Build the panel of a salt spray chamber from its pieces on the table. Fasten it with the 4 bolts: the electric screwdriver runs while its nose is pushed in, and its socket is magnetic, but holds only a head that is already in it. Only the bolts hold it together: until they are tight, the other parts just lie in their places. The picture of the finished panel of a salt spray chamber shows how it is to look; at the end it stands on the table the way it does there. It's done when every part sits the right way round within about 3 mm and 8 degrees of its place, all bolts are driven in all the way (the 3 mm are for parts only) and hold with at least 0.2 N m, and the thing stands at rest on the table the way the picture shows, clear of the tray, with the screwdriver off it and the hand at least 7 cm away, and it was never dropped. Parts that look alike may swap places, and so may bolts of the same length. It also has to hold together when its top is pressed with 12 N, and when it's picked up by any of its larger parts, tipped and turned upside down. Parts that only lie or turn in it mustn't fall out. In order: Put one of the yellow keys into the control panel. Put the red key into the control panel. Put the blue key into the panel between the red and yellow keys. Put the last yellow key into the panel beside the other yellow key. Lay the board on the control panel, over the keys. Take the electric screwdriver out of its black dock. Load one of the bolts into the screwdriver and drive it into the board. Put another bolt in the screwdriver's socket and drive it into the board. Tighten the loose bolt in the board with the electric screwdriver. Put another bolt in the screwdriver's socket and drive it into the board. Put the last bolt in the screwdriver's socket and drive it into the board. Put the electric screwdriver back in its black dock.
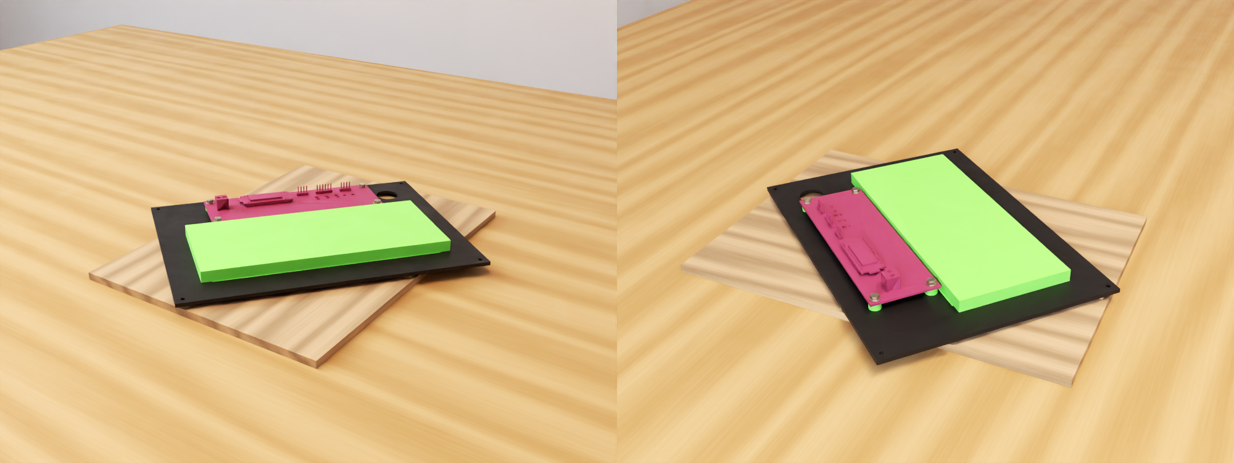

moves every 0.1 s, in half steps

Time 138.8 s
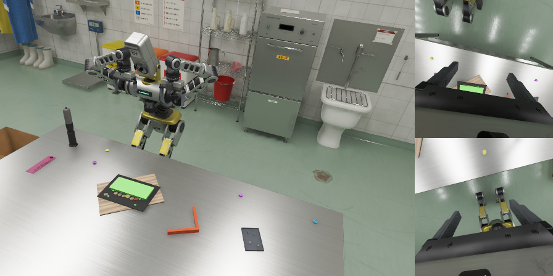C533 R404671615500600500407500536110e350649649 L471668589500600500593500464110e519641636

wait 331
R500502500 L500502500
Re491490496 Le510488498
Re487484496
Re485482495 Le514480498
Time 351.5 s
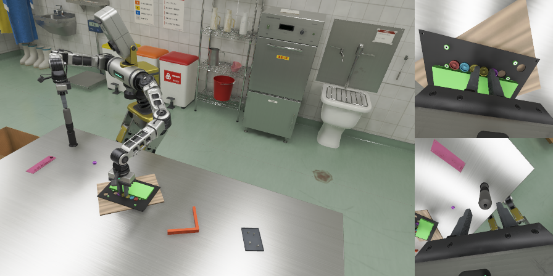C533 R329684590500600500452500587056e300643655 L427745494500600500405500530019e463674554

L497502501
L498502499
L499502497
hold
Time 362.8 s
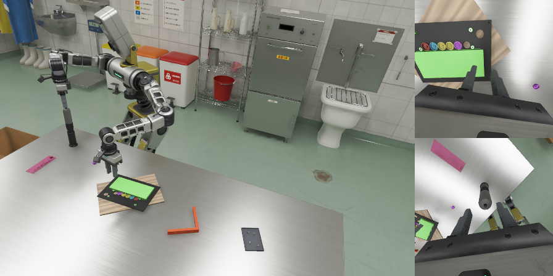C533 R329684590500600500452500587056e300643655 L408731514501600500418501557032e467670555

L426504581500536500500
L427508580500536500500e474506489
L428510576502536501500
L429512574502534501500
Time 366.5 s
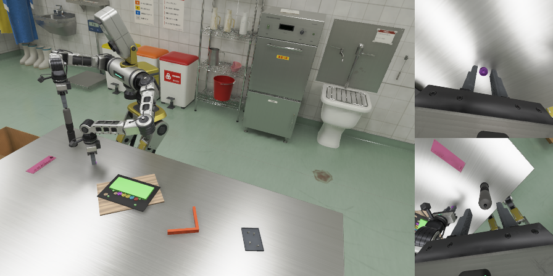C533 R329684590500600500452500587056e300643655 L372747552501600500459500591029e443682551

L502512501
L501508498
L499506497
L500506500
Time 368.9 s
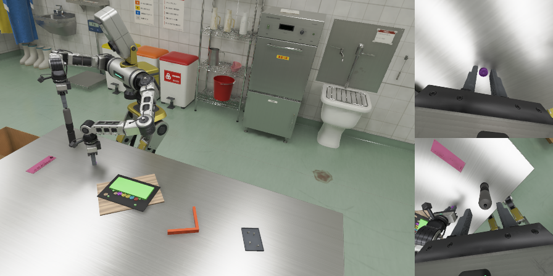C533 R329684590500600500452500587056e300643655 L372748552500600500459501591027e444682551

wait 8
L500500500500500500482
hold
hold
hold
hold
hold
hold
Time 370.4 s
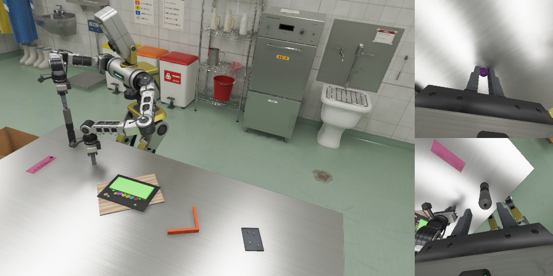C533 R329684590500600500452500587056e300643655 L372748552500600500459501591019e444682551

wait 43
L499496502
L498486504
L500470500
L504454493500496500500
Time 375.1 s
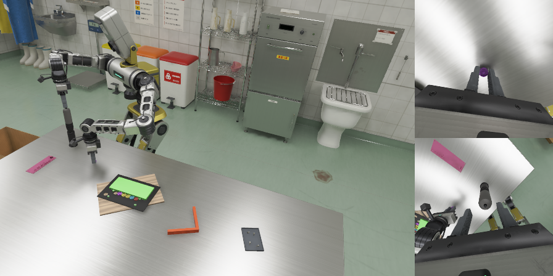C533 R329684590500600500452500587056e300643655 L372745552500600499459501591019e444681551

L515446479500488500500
L533444461500480500500
L549452442502474501500
L558468429500470500500
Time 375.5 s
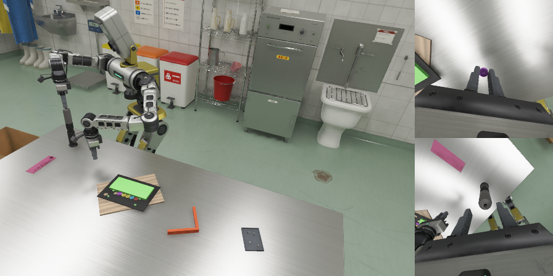C533 R329684590500600500452500587056e300643655 L379733545500600500447500585019e451676550

L562484421501468498500
L564492422501466498500
L564498422500464500500
L561502423498464499500
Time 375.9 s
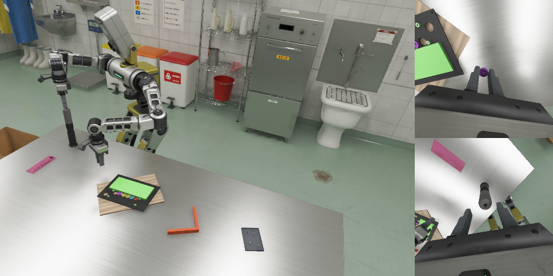C533 R329684590500600500452500587056e300643655 L392731528500600501428500569019e460673552

L560506420498464499500
L561510419500464500500
L563518420500466500500
L562526421498468499500
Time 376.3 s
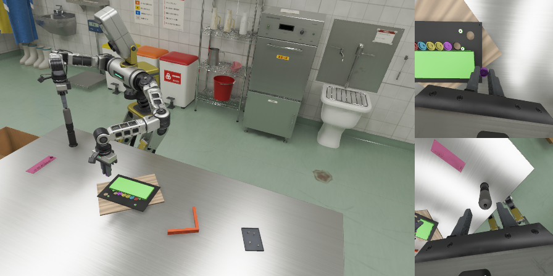C533 R329684590500600500452500587056e300643655 L405733511500600501412500548019e463672553

L556530429498472499500
L548530439498478499500
L536528455498486499500
L521522472498492499500
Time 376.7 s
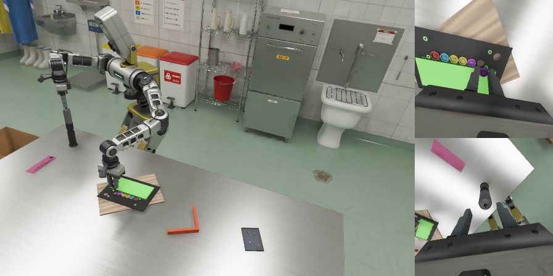C533 R329684590500600500452500587056e300643655 L415739498501600501405500532019e460674553

L511514487
hold
L500502500
hold
hold
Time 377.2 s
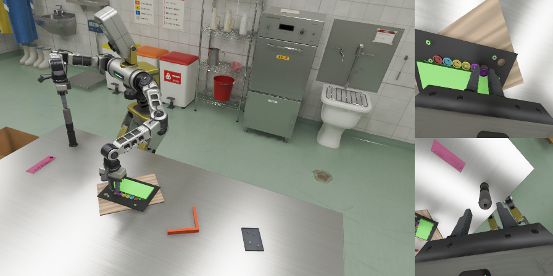C533 R329684590500600500452500587056e300643655 L417741496501600500405501531019e460675553

hold
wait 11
L500506500
L500512500
L500516500
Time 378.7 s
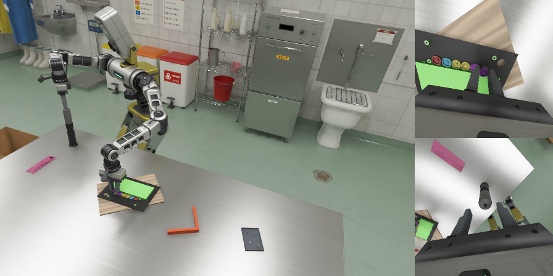C533 R329684590500600500452500587056e300643655 L417743496501600500405501531019e459675553

L500514500
L500510500
L500506500
hold
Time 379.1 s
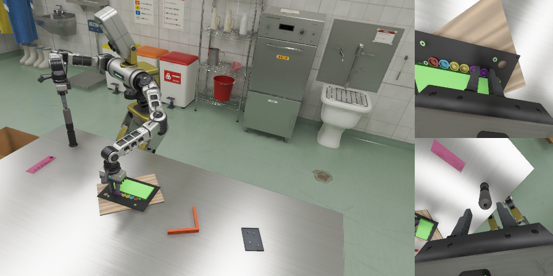C533 R329684590500600500452500587056e300643655 L417745496501600500405501531019e459676553

L502500501
L504500502
L503500504
L500500504
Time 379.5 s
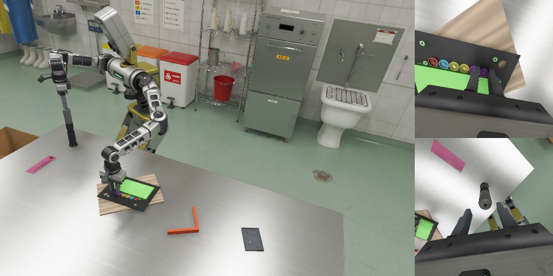C533 R329684590500600500452500587056e300643655 L417745496500600500405501531019e460676553

L498500504
L496500503502500501500
L495502502
L497502501
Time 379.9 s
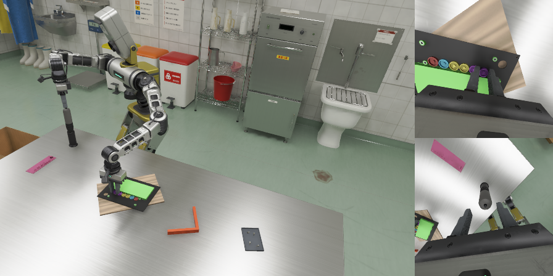C533 R329684590500600500452500587056e300643655 L417745496500600500405500531019e459676553

L500504500
hold
hold
hold
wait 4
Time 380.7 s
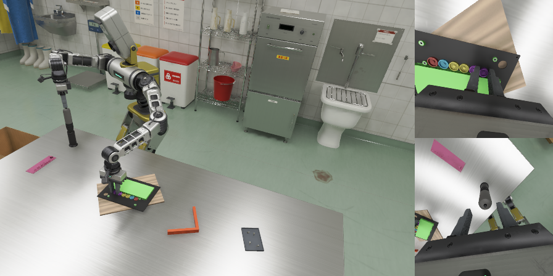C533 R329684591500600500452500587056e300643655 L417745496500600500405500531019e459676553

L500502500500500500514
L500502500500500500505
hold
L503500499
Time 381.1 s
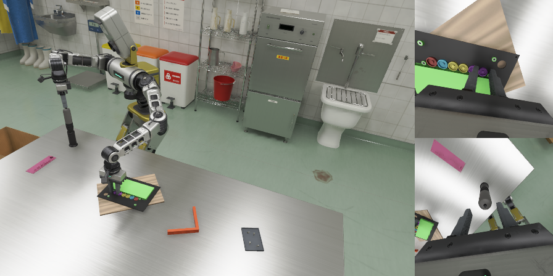C533 R329684591500600500452500587056e300643655 L416745497500600500405500531024e459676553

hold
hold
hold
L502496501500500500506
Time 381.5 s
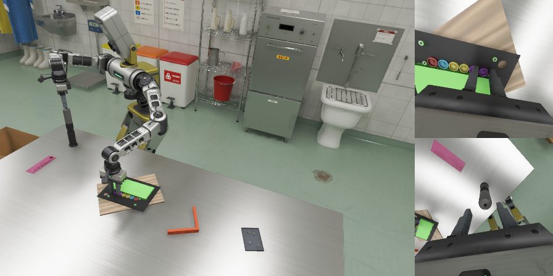C533 R329684590500600500452500587056e300643655 L417745496500600500405500531025e459676553

L501494503
L499494502500500500496
hold
hold
L500500500
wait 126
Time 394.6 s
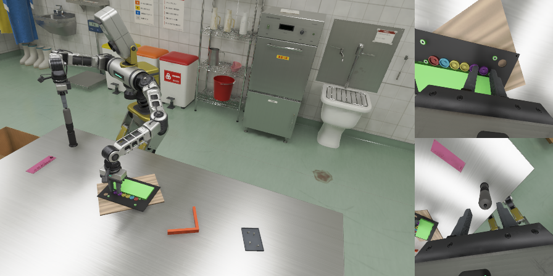C533 R329684590500600500452500587056e300643655 L417744497500600500405500531027e460676553

L500492500
L498482499
L489468504498494499500
L479458512498488499500
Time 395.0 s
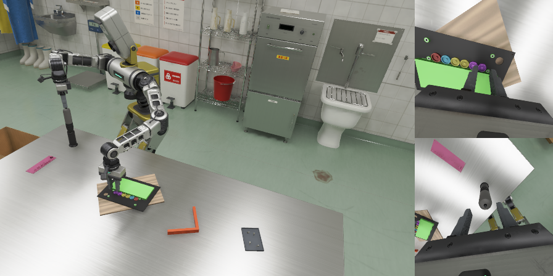C533 R329684590500600500452500587056e300643655 L415739497500600500404501528027e460674553

L455456527500482500500
L427464544501474498500e482488491
L409474553501468498500
L404480553500464500500
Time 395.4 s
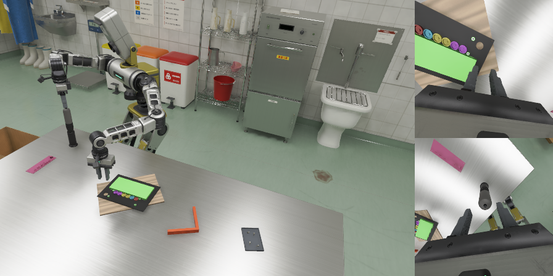C533 R329684591500600500452500587056e301644655 L400732506501600499400501509027e457672551

L404486553500460500500
L403492554500458500500
L405498555501456498500
L408502554500454500500
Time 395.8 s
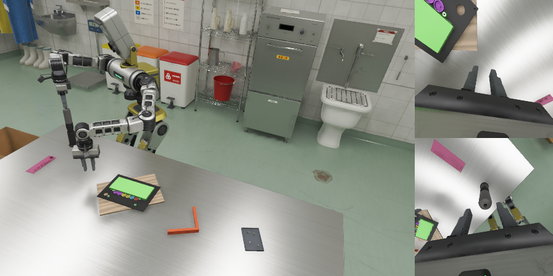C533 R329684590500600500452500587056e301644655 L379731518502600500403502477027e445674549

L410504555498454499500
L410504558498454499500
L410506555500452500500
L409508553500452500504
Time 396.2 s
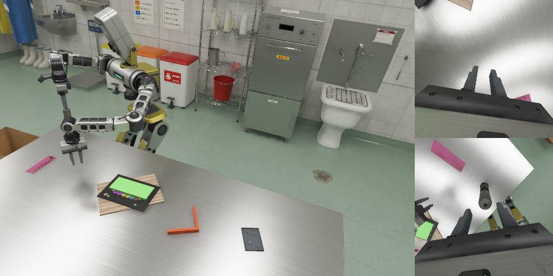C533 R329684590500600500452500587056e301644655 L360732530503600499416502446028e430677549

L409510553498454499500
L408512554498456499497
L405512555498456499500
L403514554497458501500
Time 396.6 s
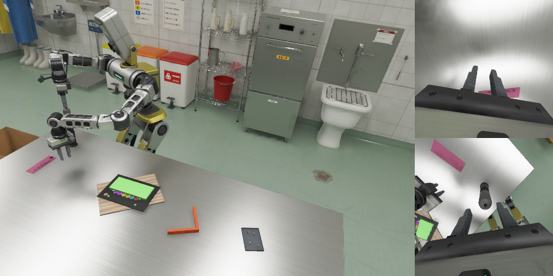C533 R329684590500600500452500587056e301644655 L340734542504600499438502421028e411680554

L405516555497460501500
L408518554497464501500
L415522549498470499500
L425526543498474499500
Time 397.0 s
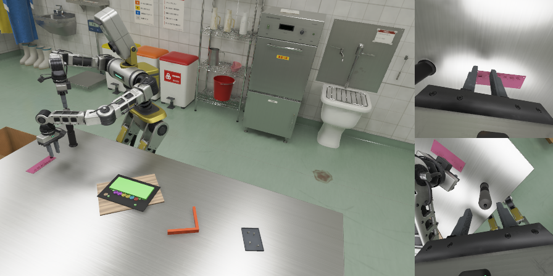C533 R329684590500600500452500587056e301644655 L321739553505600499460501409028e392680565

L446522531499482502500
L466516519499490502500
L483510507
hold
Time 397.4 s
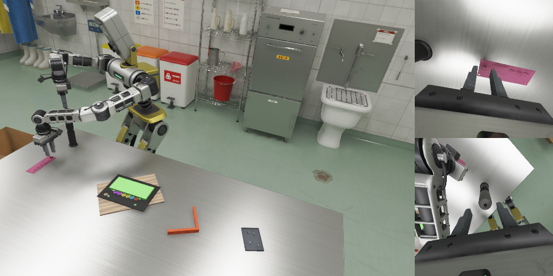C533 R329684590500600500452500587056e301644655 L314742556505600499466500406028e382680574

hold
hold
hold
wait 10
L500502500
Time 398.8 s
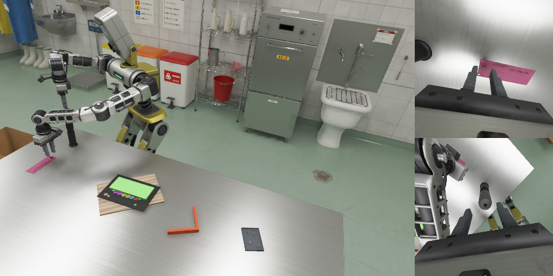C533 R329684590500600500452500587056e301644655 L315742556504600498466500406028e382680574

L500506500
L498510499
L498510499
L497510501
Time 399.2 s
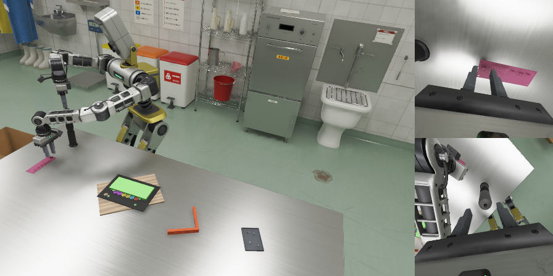C533 R329684590500600500452500587056e301644655 L314744556505600498466500406028e381680575

L499512502
L500512500
L500510500
L500508500
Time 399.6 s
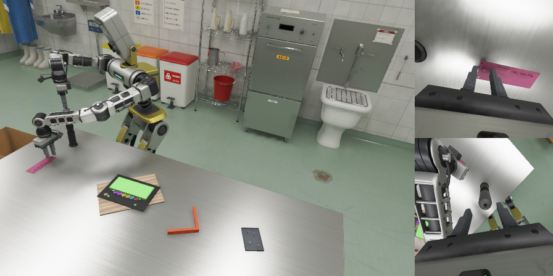C533 R329684590500600500452500587056e301644655 L314746556504600498466500406028e381681575

L500508500
L500508500
L500506500
L500506500
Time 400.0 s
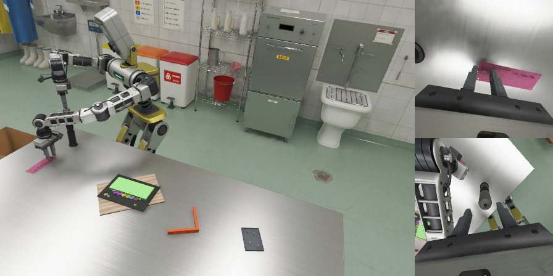C533 R329684590500600500452500587056e301644655 L314747556505600498466500406028e381682576

L500506500
L500506500
L500508500
L500510500
L500500500
hold
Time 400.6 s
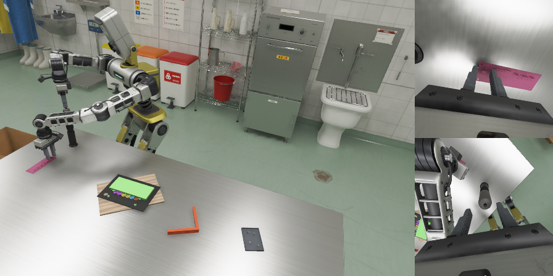C533 R329684591500600500452500587056e301644655 L314747556504600498466500406028e381682576

hold
L500502500
hold
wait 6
L500502500500500500503
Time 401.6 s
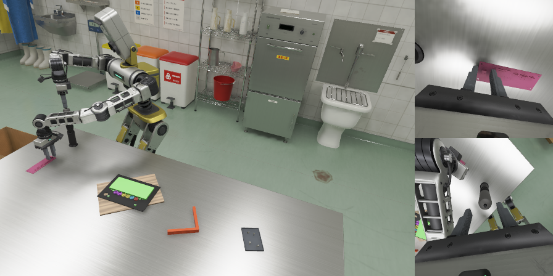C533 R329684591500600500452500587056e301644655 L314747556504600498466500406027e381682576

L500500500500500500503
L500500500500500500496
hold
hold
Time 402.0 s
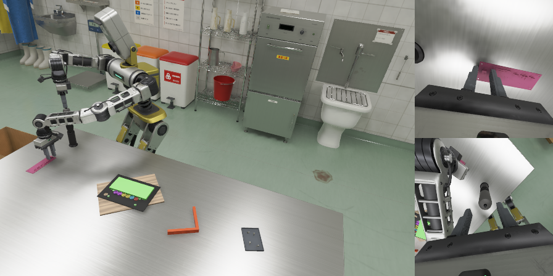C533 R329684590500600500452500587056e301644655 L314747556504600498466500406026e381682576

L500500500500500500488
hold
L500500500500500500486
hold
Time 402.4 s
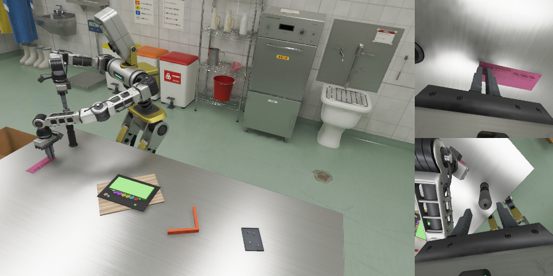C533 R329684590500600500452500587056e301644655 L314747556504600498466500406009e381682576

hold
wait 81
L500496500
L500488500
L503474499
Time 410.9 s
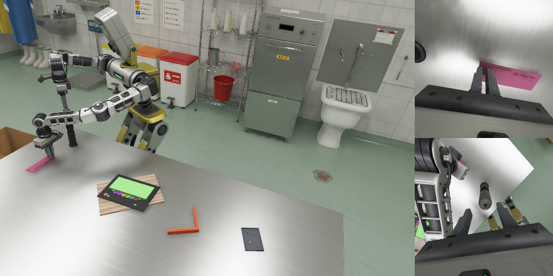C533 R329684590500600500452500587056e301644655 L314746556504600498466500406009e381682576

L509458496500504500500
L521444488502510501500
L548440475502516501500
L573444463503520499500
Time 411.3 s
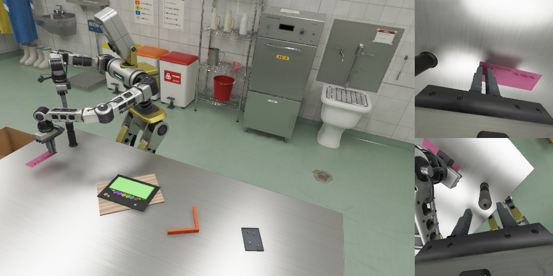C533 R329684591500600500452500587056e301644655 L322734553504600498458500409009e389679567

L587454452503524499500
L592462446503528499500
L594470446503530499500
L593476448502532501500
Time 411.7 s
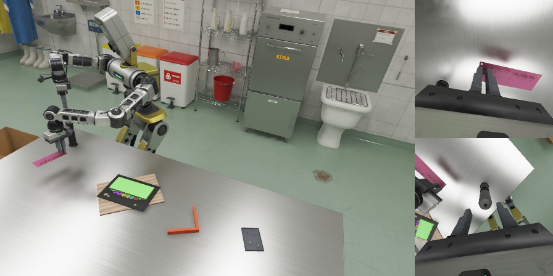C533 R329684590500600500452500587056e301644655 L341726542503600499440501420009e408677554

L594486446500532500500
L596490443501532498500
L594492442503534499500
L592492441502536501500
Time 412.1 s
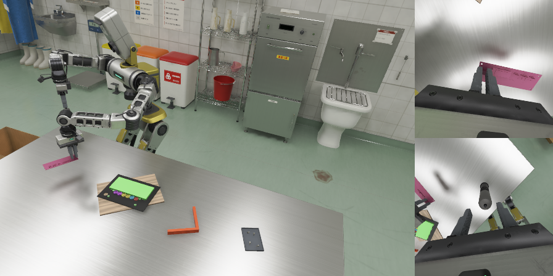C533 R329684590500600500452500587056e301644655 L361724529503600499422502437009e427675549

L592494446502536501500
L593498448500536500500
L593504448500536500500
L596506447500536500500
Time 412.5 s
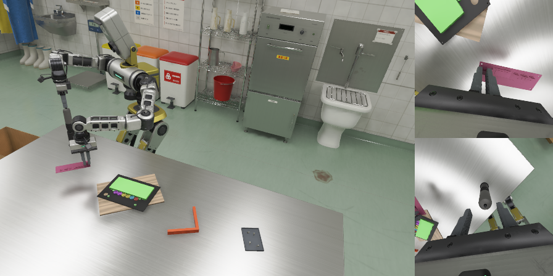C533 R329684590500600500452500587056e301644655 L381724518502600499408501460009e443673549

L597506450500536500500
L596508452500536500500
L593508453502536501500
L592510450502536501500
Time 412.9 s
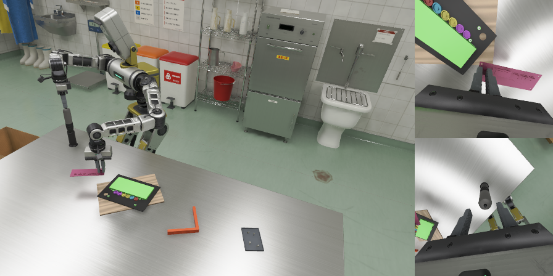C533 R329684590500600500452500587056e301644655 L401726508501600500401501486009e457671551

L594514446500534500500
L597518446500532500500
L596520447500532500500
L593524448500530500500
